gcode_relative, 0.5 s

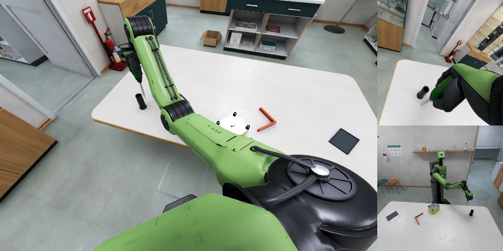R 698 -16 1058, -2 2 -100, 95 30 -1, 27, tips 14 25 124, 25 67 126, 6 67 125, -11 43 55. Base. Head -22 56. Camera 118 -27 1434, 52 -21 -83, -38 -93 0

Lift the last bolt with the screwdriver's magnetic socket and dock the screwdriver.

G91 G1 X-4.7 Y-48.0 Z-0.8 A-1.1 B-0.4 C-4.8 S12.8
M100 (thumb) -0.2 0.2 -1.1
M100 (base) 65.1 4.5 8.0
